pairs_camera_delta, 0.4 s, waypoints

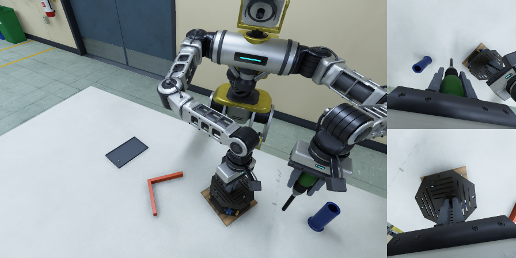R 118 185 647, -4 74 67, -83 36 -43, 7. L 273 145 512, -5 74 67, -88 -35 33, 36. Base. Camera 658, 4 -73 -68

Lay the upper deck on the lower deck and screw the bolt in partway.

R: position x=+0 y=+6 z=+7 rotation rx=+0.4 ry=-0.2 rz=+0.2 grip=-7 | L: position x=+0 y=-1 z=+0 grip=-10 | base forward=+0 left=+0 turn_left=+0.0
